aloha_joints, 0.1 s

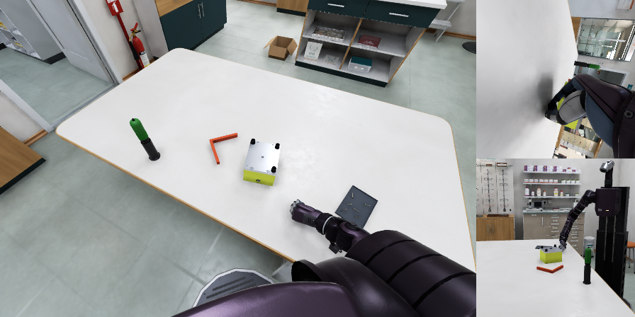R joints -41 45 -3 103 -33 8 1, 313 -310 770, 73 -29 -61, 37 93 0, 6, tips 13 25 105, 13 50 106, 5 38 54, -8 35 48, -18 35 44. Torso joints 723. Base. Head -18 54. Camera 119 -26 1435, 56 -18 -81, -31 -95 0
[-0.708, 0.790, -0.047, 1.799, -0.574, 0.143, 0.011, 0.08, 0.013, 0.025, 0.105, 0.013, 0.050, 0.106, 0.005, 0.038, 0.054, -0.008, 0.035, 0.048, -0.018, 0.035, 0.044, 0.723, 0.000, 0.000, 0.000, -0.316, 0.941]

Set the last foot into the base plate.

[-0.702, 0.814, -0.064, 1.801, -0.563, 0.129, 0.029, 0.00, 0.014, 0.033, 0.103, 0.014, 0.042, 0.103, 0.005, 0.038, 0.054, -0.009, 0.035, 0.048, -0.018, 0.035, 0.044, 0.723, 0.000, 0.000, 0.000, -0.315, 0.941]
